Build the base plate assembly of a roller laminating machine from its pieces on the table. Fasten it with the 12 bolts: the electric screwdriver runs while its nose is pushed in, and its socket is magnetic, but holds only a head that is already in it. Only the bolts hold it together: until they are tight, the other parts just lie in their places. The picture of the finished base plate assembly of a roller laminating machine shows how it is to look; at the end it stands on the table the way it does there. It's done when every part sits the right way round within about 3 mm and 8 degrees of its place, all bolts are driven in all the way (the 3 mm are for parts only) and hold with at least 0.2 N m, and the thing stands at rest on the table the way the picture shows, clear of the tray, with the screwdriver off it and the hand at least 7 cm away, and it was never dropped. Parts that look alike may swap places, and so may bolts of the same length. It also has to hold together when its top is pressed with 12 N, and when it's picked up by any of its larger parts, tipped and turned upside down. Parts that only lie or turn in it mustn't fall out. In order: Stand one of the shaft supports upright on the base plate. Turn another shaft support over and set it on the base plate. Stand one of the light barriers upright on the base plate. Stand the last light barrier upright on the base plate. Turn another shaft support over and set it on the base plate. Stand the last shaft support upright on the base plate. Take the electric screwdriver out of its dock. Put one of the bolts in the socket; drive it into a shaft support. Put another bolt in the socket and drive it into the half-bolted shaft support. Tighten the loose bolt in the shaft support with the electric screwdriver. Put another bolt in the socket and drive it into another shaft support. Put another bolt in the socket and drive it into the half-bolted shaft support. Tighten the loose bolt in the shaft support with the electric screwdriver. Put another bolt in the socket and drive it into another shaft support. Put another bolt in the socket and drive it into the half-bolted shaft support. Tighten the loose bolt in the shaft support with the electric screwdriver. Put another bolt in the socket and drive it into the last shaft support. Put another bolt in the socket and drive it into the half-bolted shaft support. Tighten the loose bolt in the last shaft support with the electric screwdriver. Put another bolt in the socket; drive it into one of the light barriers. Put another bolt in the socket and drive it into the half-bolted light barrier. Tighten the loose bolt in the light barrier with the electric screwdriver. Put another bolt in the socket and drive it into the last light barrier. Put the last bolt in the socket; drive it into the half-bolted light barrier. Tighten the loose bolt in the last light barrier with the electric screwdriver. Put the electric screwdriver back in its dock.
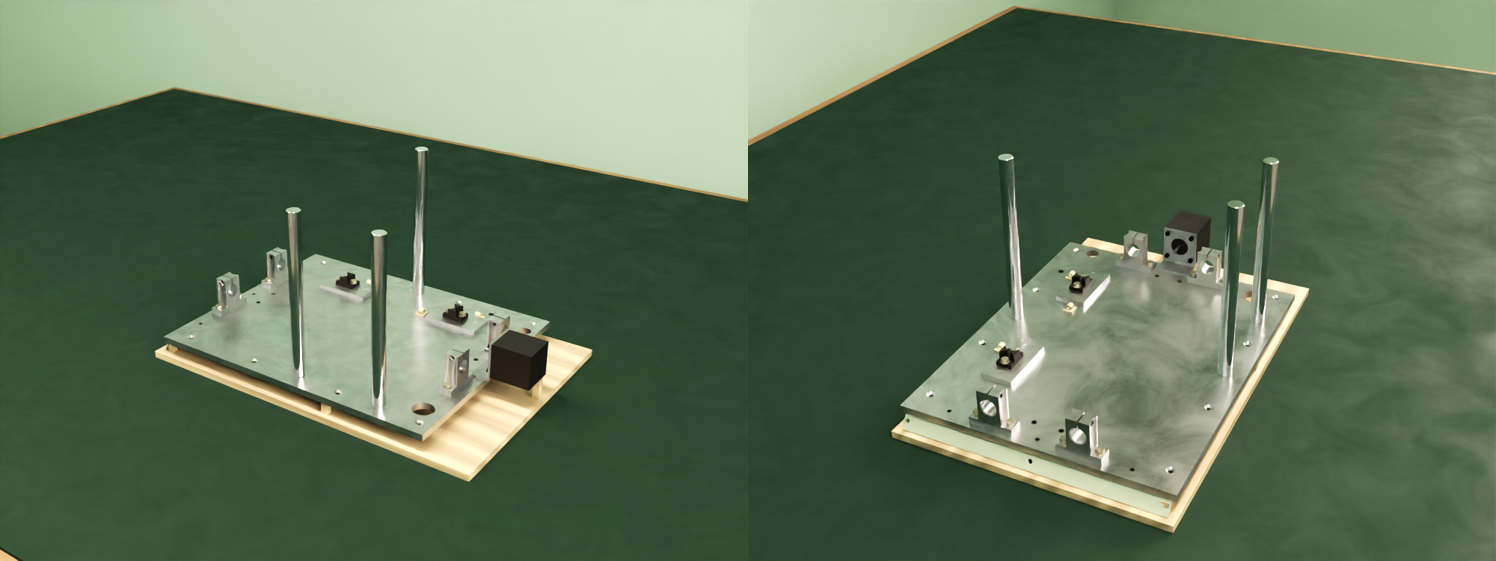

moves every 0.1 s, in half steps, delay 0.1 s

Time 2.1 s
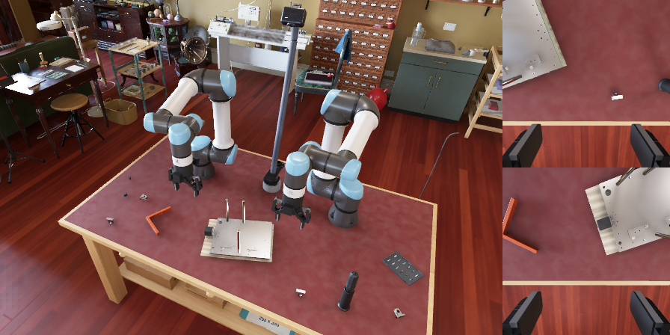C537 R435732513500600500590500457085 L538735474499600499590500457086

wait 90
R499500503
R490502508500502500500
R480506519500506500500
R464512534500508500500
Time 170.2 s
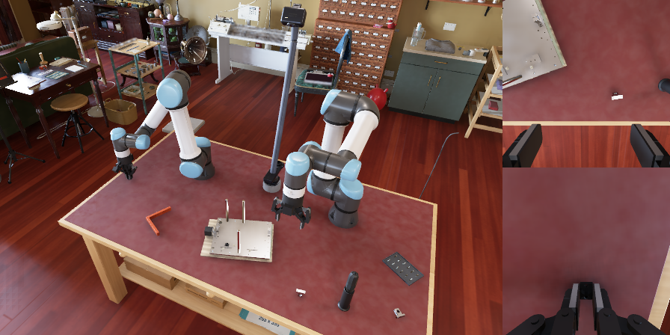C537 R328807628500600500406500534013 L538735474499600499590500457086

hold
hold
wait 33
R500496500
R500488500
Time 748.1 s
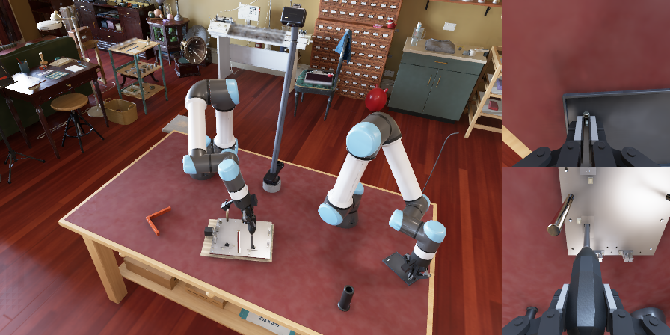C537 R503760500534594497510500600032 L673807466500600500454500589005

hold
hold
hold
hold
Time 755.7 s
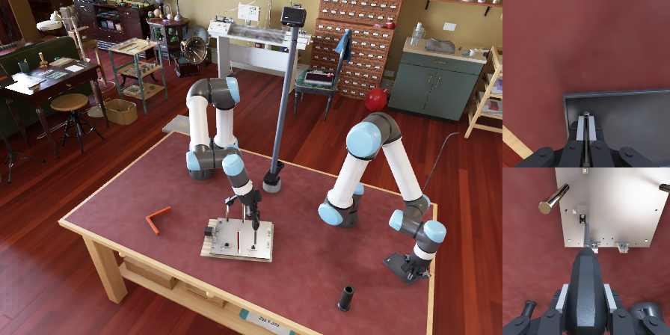C537 R507756502534594496510500600032 L673807466500600500454500589002

R500500489
R499504492
R499506496
R500506500
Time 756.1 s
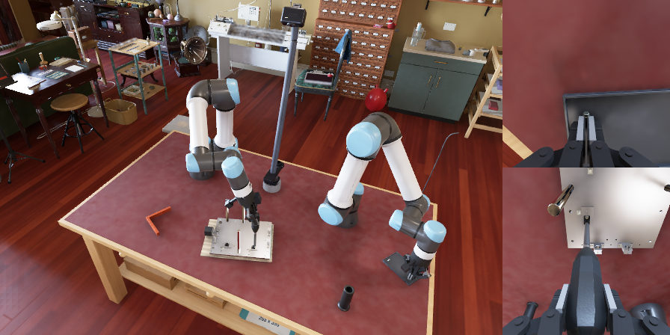C537 R507757500534594496510500600032 L673807466500600500454500589002

R501506502
R500506500
R500506500
R500508500
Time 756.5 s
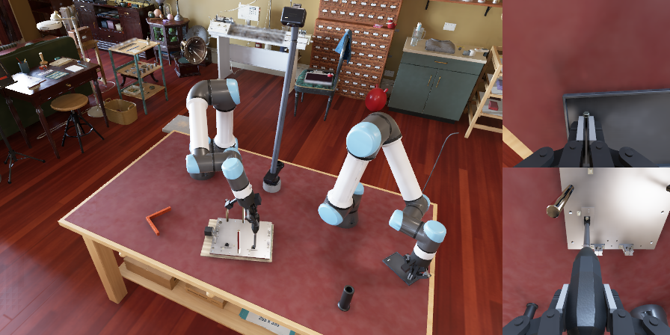C537 R507759500534594496510500600032 L673807466500600500454500589002

R500506500
R500506500
hold
hold
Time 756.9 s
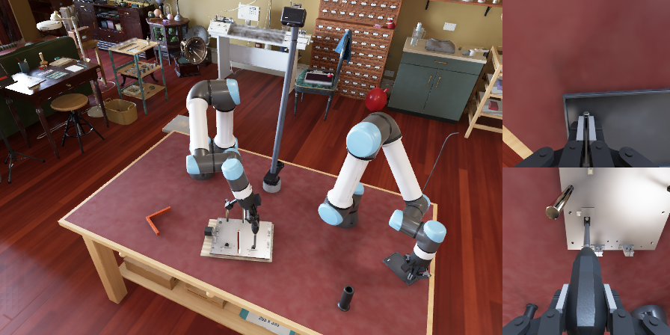C537 R507759500534594496510500600032 L673807466500600499454500589002

hold
hold
R500508500
hold
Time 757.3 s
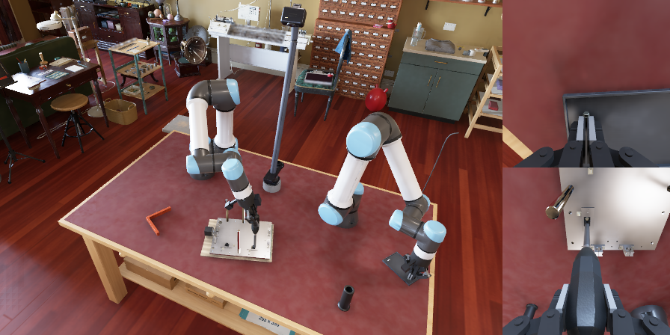C537 R507759500534594496510500600032 L673807466500600499454500589002

R500508500
hold
hold
hold
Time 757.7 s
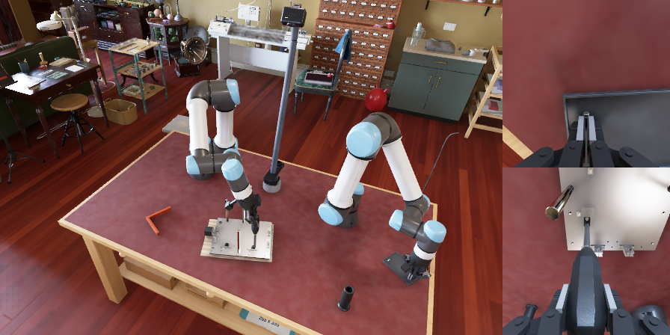C537 R507760500534594497510500600032 L673807466500600499454500589002

hold
R500508500
R500510500
R500510500
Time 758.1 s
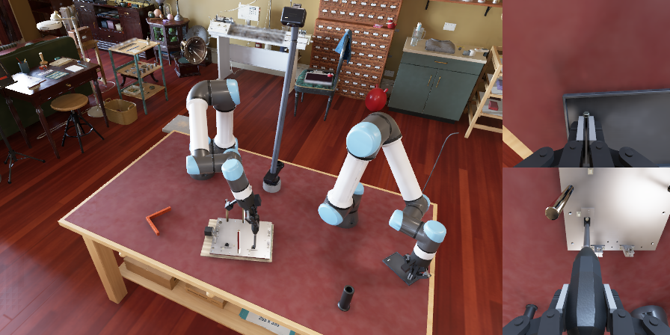C537 R507760500534594497510500600032 L673807466500600499454500589002

R501510502
R501510502
R500510500
R500510500
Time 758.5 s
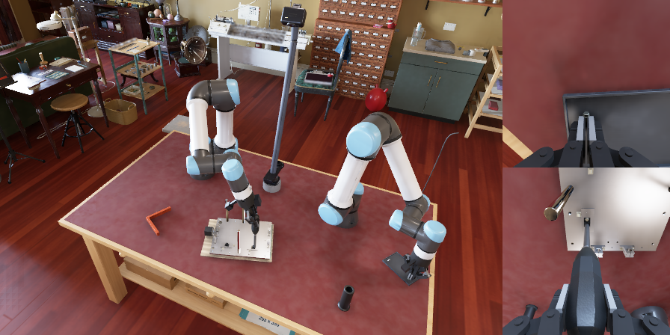C537 R507760500534594496510500600032 L673807466500600499454500589002

R500512500
hold
hold
hold
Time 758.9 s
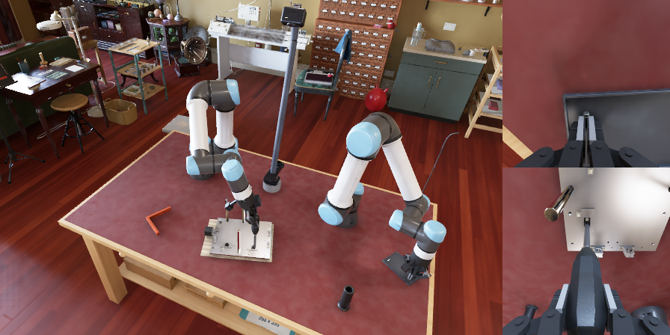C537 R507760500534594497510500600032 L673807466500600499454500589002

hold
hold
hold
hold
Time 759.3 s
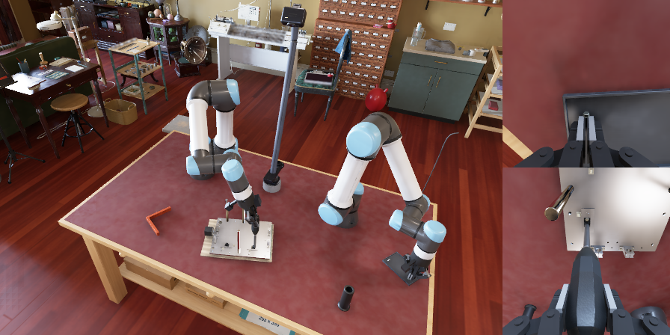C537 R507760500534594497509500600032 L673807466500600499454500589002

hold
hold
hold
hold
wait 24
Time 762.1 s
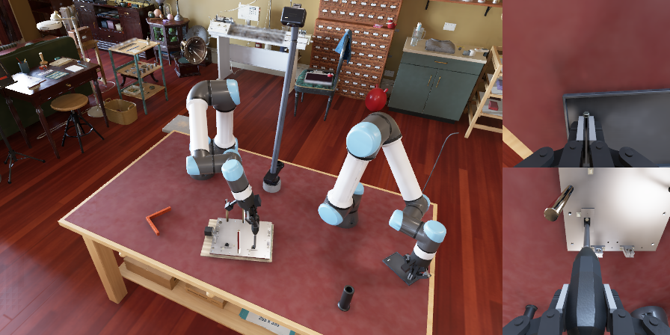C537 R507760500534594497510500600032 L673807466500600499454500589002

hold
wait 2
R500508500 L500500500
R500504500 L500496500
R500496500 L498488501
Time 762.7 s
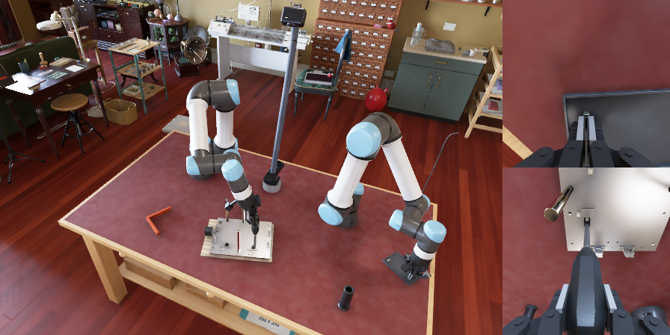C537 R507760500534594497510500600032 L673807466500600500454500589002

R501486502 L494482502501502502500
R508472503 L484476504501506504500
R517456506 L473474507503512507500
R530446511 L458474513505516513500
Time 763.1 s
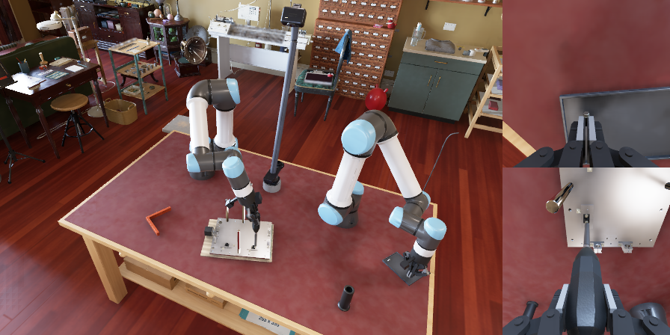C537 R508756500534594496510500600032 L671802467498600500457499590002

R545438516 L442478517507522517500
R560436521 L433482521506526519500
R571436527 L429484522506526521500
R579442531500500500500 L429484522509526522500
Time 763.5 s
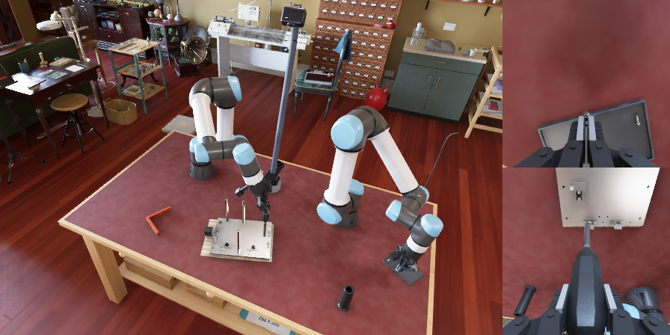C537 R519743505533594496510500600032 L658798471487599506474491596002

R586446530 L427484521509528522500
R580460528 L427484521507528523500
R571468525 L429486522509526522500
R556478521 L427486523510526524500
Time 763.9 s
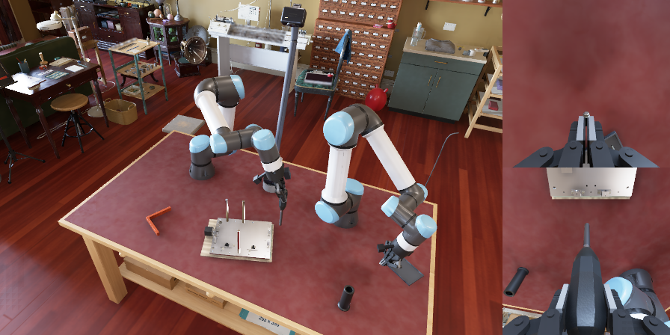C537 R537733511533594496510501599032 L642795476474595515497483599002

R536488514 L427486523508526525500
R517494506 L429488522508526525500
L427488523510526524500
R500498500 L427488523510526524500
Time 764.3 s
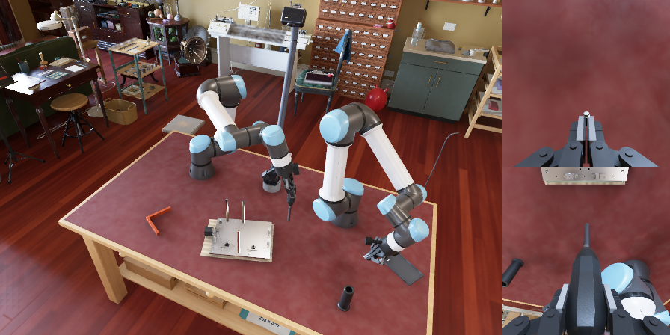C537 R544730514533594496510501599032 L626792481463589528520478596002

L427488523510524524500
L425490524510524526500
L429490522510524526500
L429488522510522526500
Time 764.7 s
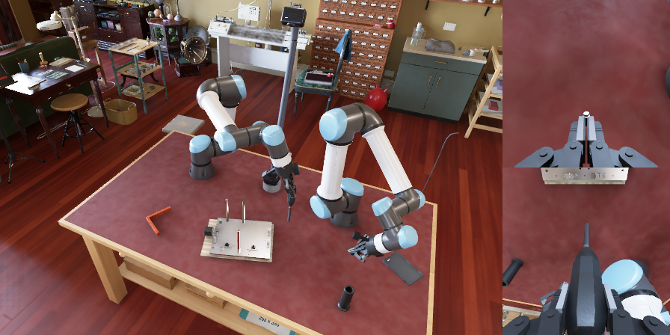C537 R544730514534594496510501599032 L610790486455579542542477588002

L429490522512522525500
L427490523512522525500
L429490522512520525500
L427490523513520527500
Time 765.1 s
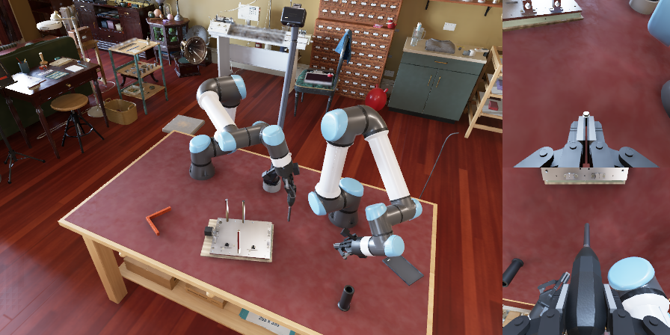C537 R544730514534594496510501599032 L594787491451566556560479577002

L427492523513520527500
L429492522515520526500
L427492523515520526500
L428492520515516526500
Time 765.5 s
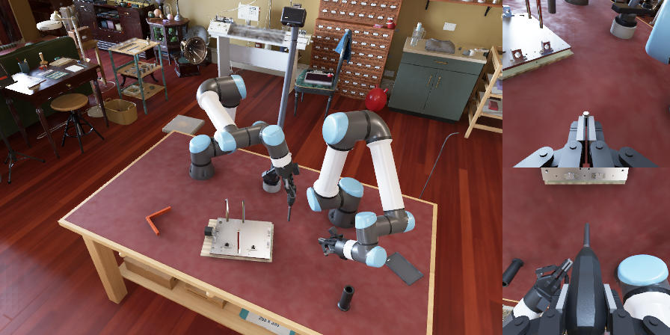C537 R544730514533594496510501599032 L578785496450550571575485564002

L428492520517516526500
L429494522519516525500
L431494521521516524500
L431494521521514524500
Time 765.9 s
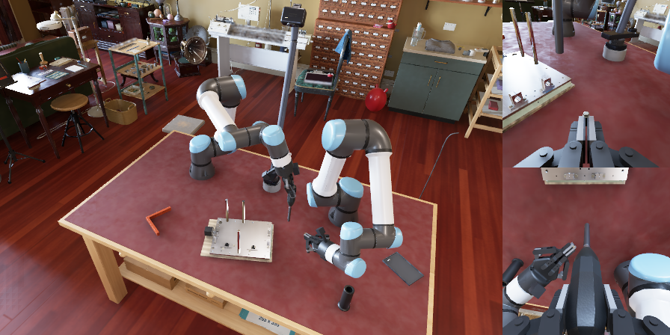C537 R544730514533594496510501599032 L562784501453532582585492551002

L437494521518510523500
L447492524516508517500
L459490527511506511500
L472490526507502506500
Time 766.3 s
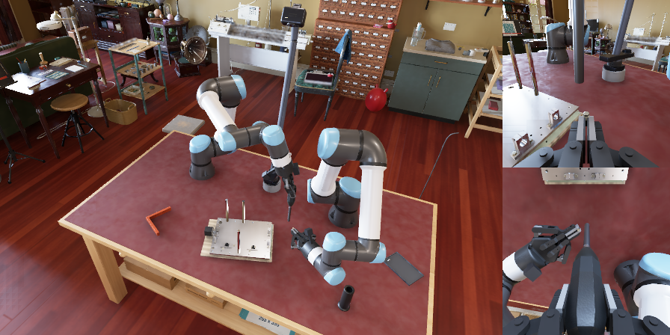C537 R544730514534594496510501599032 L549782506458515589590499543002

L481490523503500503500
L490492517
L494494511
L496496506
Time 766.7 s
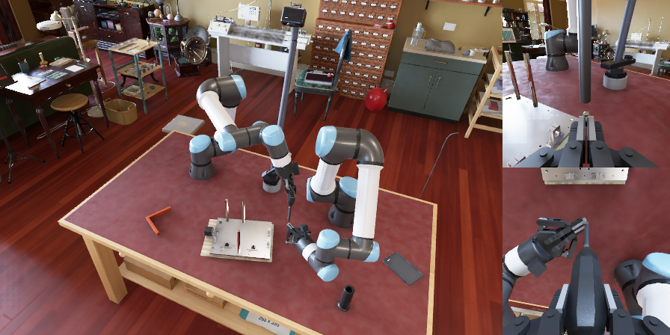C537 R544730514534594496510501599032 L545780511458512590591500542002

hold
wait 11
L500498500
L500494500
L500490500
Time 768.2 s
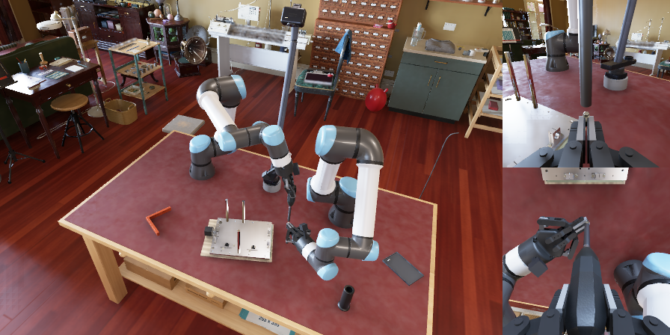C537 R544730514534594496510501599032 L545779512458512590591500542002

L500490500
L500490500
L500492500
L502492499
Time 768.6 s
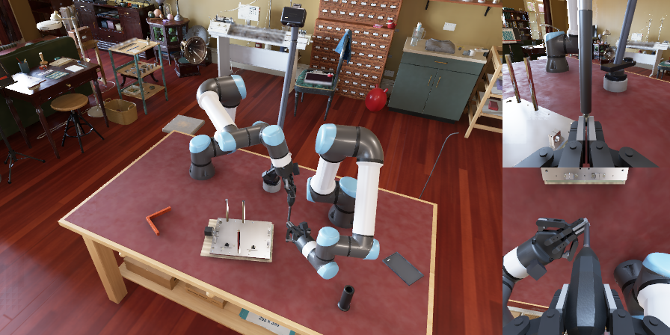C537 R544730514534594496510501599032 L545777512458512590591500542002

L500490500
L500488500
L500488500
L500490500
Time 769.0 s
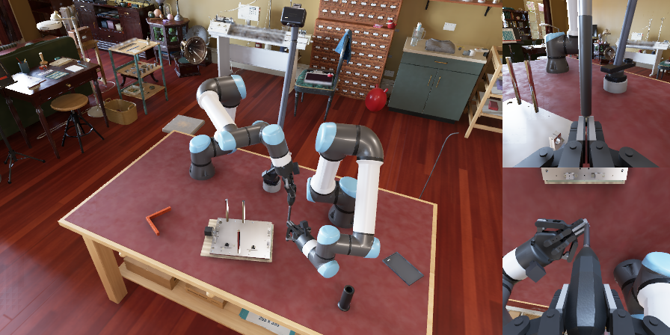C537 R544729514534594496510501599032 L545776511458513590591500542002

hold
L500500500
L500506500
L500506500
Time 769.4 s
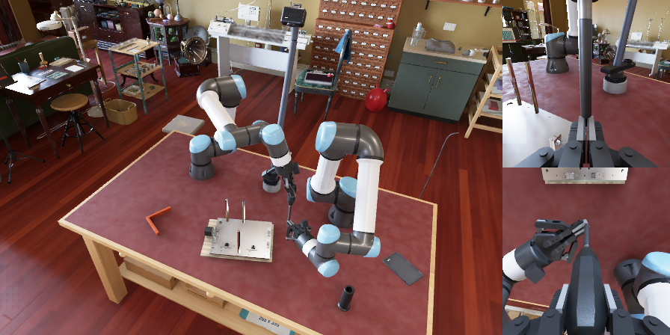C537 R544729514534594496510501600032 L545775511458513590591500542002

hold
L500500500
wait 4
L500498500501500502500
hold
hold
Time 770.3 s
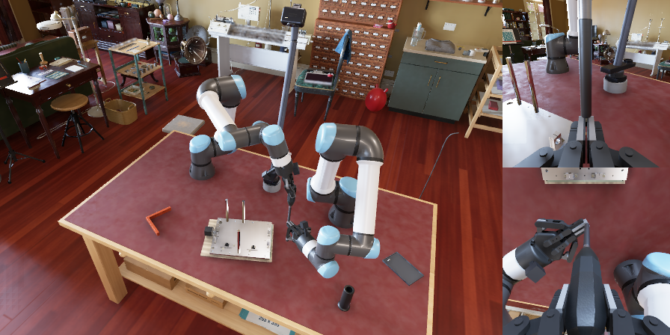C537 R544730514534594496510501599032 L545776511458512590591500542002

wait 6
L500500500500500500514
L500500500500500500504
hold
L501500497
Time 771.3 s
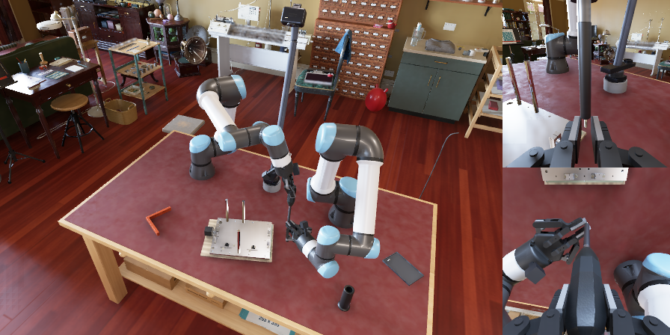C537 R544730514533594496510500599032 L545776511458512590591500542010

L504502494
L506502489
L508502482
R493498499 L515502479499500503500
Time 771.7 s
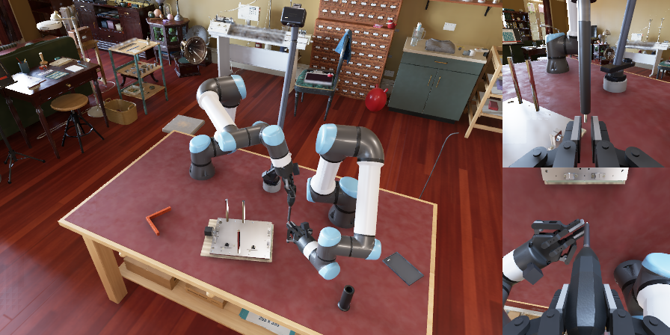C537 R544730514534594496510501599032 L546776510458512590591501542010

R484500498 L525504477493500505500
R466502496 L534506478487500510500
R448504495 L540506482483498516500
R430508492 L547506488477498518500
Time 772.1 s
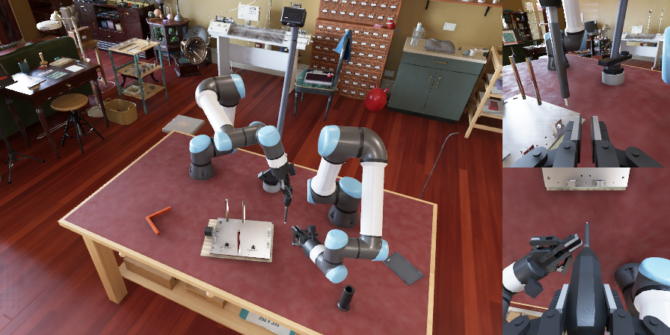C537 R539731513534594496510501599032 L552777505457516589590509542010

R416510491 L549504493475500519500
R405514489 L553506494471502520500
R403516490 L553506494471502520500
R405520489 L553506492471502518500
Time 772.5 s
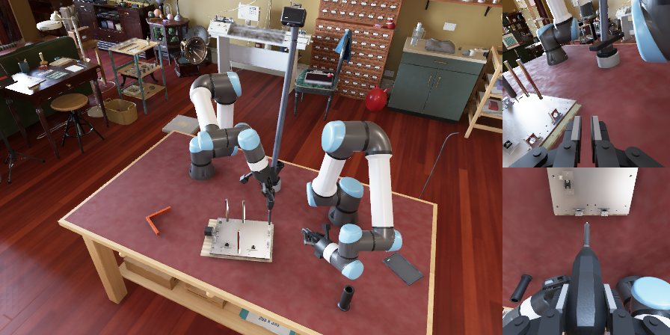C537 R520734511534594496510501600032 L564778503453526584587530539010

R403522490 L555508491468502517500
R403526490 L555508491468504517500
R405528489 L553508494468504517500
R409532489 L553508494469504515500
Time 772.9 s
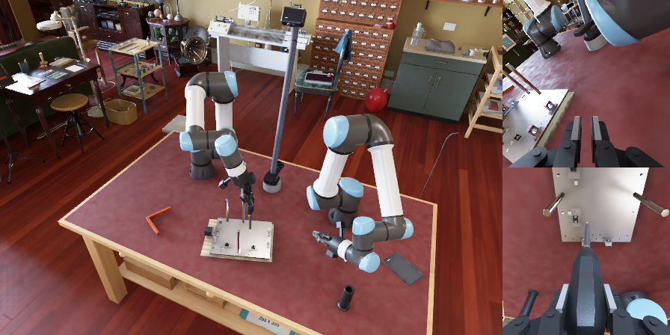C537 R499740508534594496510501600032 L576780501450538578582550528010

R416532491 L553508492468506513500
R428534492 L553508492466506512500
R444536495 L553508492466508512500
R464534495 L553510492467508509500
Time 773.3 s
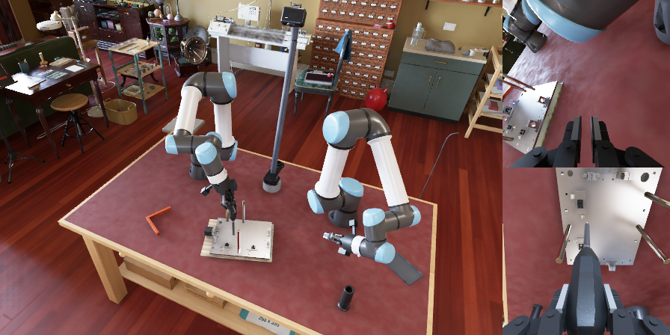C537 R481747507534594496510501600032 L588782499447551568576564511010

R481528497 L553512492469508508500
R491520499 L555512491466510507500
R498510501 L553510492465510505500
R500504500 L553510492467512503500
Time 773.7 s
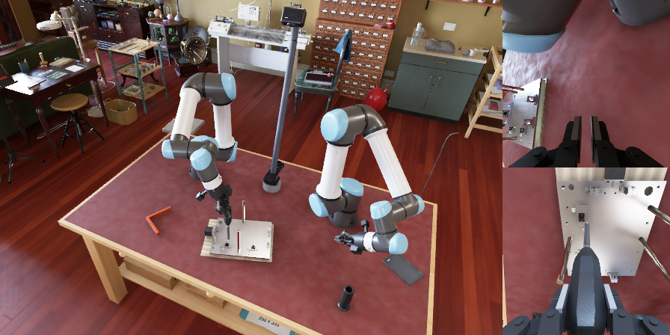C537 R477753506534594496510500600032 L600784497448563557572569490010

L553512492467512503500
L555512491466514501500
L552512490467514498500
L554512489468514496500
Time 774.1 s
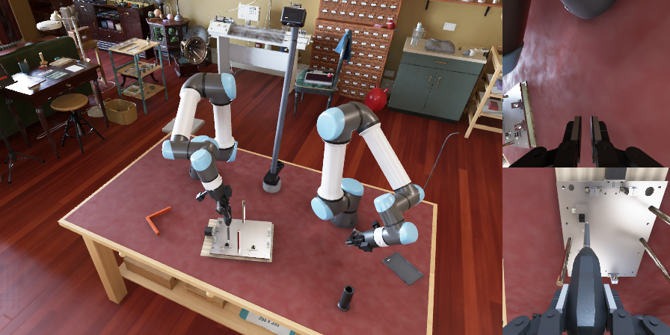C537 R477754506533594496510501600032 L612787495451575544568565466010

L555514491470514495500
L553514492469516493500
L553514492468516491500
L553514492470516489500
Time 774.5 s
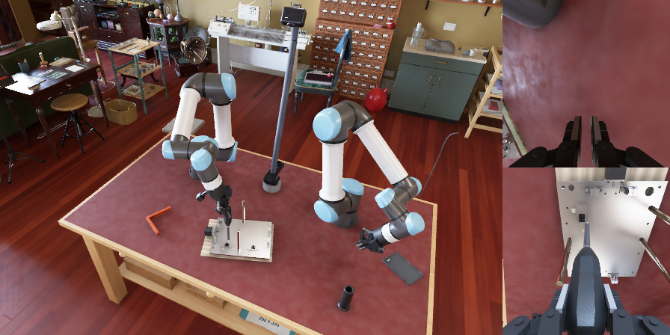C537 R477754506533594496510501599032 L624790493458585531565552445010

L554516489472518485500
L554516489474520483500
L555516491475520482500
L555516491477518481500
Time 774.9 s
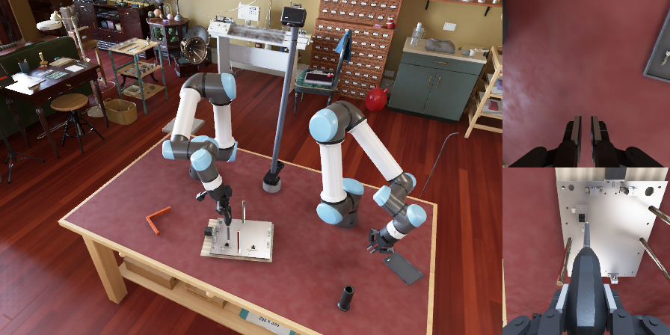C537 R477754506533594496510501600032 L636793491470594517561532427010

L555518491478520479500
L552518490481520475500
L550518491484518476500
L543520494487516479500
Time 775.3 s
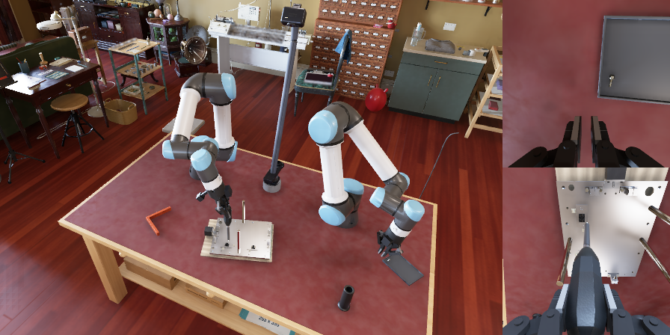C537 R477754506533594496510501600032 L648797489487599506552512416010

L535524495490514480500
L522526495494508485500
L512524497496504491500
L506518498
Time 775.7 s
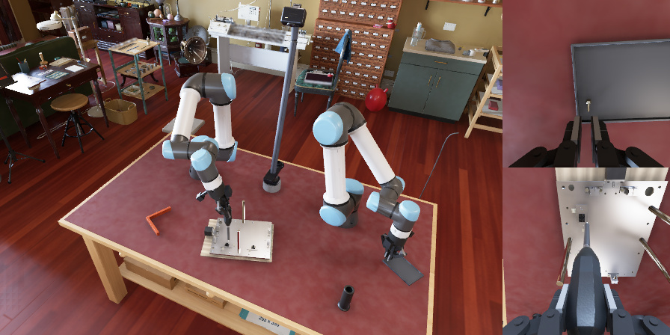C537 R477754506533594496510501600032 L655802488499600501546501411010

L502512499
hold
hold
hold
